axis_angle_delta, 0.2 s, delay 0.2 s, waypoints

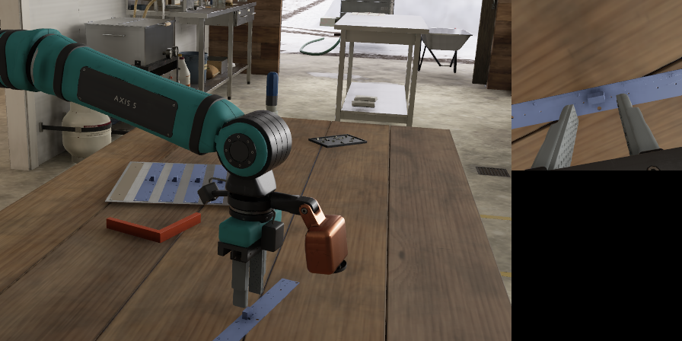R 877 -441 42, -1 0 -100, 48 88 0, 40. Base. Camera 839 -1361 502, 4 96 -29, 100 -4 3

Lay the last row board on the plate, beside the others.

position: 0.0 0.1 -1.3; rotation: 0.29 0.09 0.95 0.4; gripper: 3.0
base: 0.0 0.0 0.0
